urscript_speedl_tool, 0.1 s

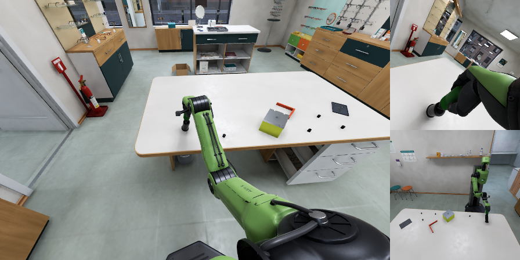R -42 461 591, -10 95 31, -24 -32 92, 29, tips 15 24 124, 23 67 125, 6 68 125, -10 43 56. Base. Head -20 45. Camera 1406, 0 71 71, 100 0 0

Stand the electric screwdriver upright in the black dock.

speedl(in_tool([0.005, 0.048, 0.003, 0.26, -0.04, 0.00]), a=5)
rq_move(220)
set_thumb([0.000, 0.000, 0.000])
set_index([0.000, 0.000, 0.000])
set_middle([0.000, -0.008, -0.009])
set_ring([0.000, 0.000, 0.000])
set_base([0.000, 0.000, 0.00])
set_head([0.00, 0.00])
